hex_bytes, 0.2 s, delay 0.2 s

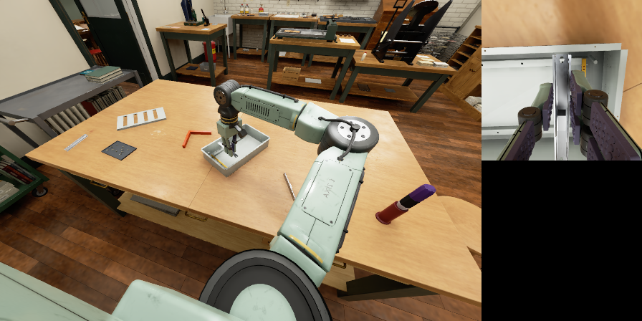R -41 477 506, 0 100 -1, -74 0 -67, 15. Base. Head 17 47. Camera 1343, 0 73 68, 100 0 0

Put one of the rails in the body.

7F7801801800800800EFC800800800800800
